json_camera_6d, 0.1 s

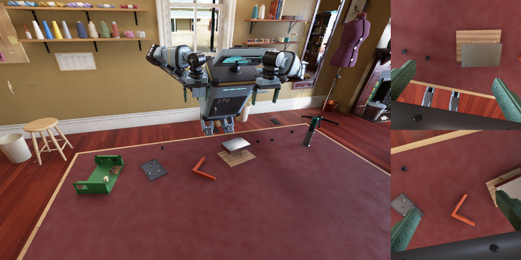R 6 -172 982, 0 86 51, 97 -12 20, 110. L 356 -148 910, 0 86 51, -97 12 -20, 110. Base. Camera 688, 0 -86 -51
{"right": {"position": [0.006, -0.172, 0.982], "rotation": [-0.233, -0.493, 0.838, 0.972, -0.115, 0.203], "gripper": 0.110}, "left": {"position": [0.356, -0.148, 0.910], "rotation": [0.235, 0.494, -0.837, -0.972, 0.120, -0.202], "gripper": 0.110}, "base": [0.000, 0.000, 0.000]}

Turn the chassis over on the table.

{"right": {"position": [0.005, -0.172, 0.981], "rotation": [-0.233, -0.493, 0.838, 0.972, -0.116, 0.202], "gripper": 0.110}, "left": {"position": [0.355, -0.147, 0.910], "rotation": [0.235, 0.495, -0.837, -0.972, 0.121, -0.202], "gripper": 0.110}, "base": [0.000, -0.017, 0.000]}
